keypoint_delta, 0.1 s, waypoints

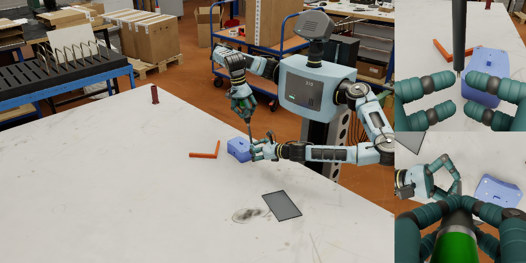R 160 667 1248, 19 97 -13, -73 23 64, 0, tips 20 -4 125, 19 6 126, -19 9 128, -19 -15 130. L 184 826 1230, -72 29 63, 66 0 76, 8, tips 19 12 109, 19 -12 110, -19 -12 109, -19 12 109. Base. Camera 929, -3 51 86, 100 6 0

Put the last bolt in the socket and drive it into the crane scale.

R499500500502499500502499500t498514491i500472480m500469478r500537474 L500499501502503502497503495t500500500i500500500m500500500r500500500 B500500500
